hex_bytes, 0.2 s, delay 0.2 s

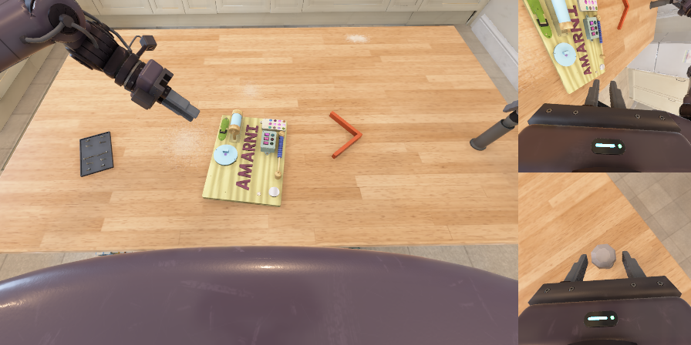R 719 484 436, 26 83 50, 87 1 -49, 64. L -156 408 367, 73 66 -19, 60 -74 -29, 18. Base. Head 0 62. Camera 638, 0 89 47, 100 0 0

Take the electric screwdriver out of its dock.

7F98068368008008006A2800800800800800800D50800800800800800
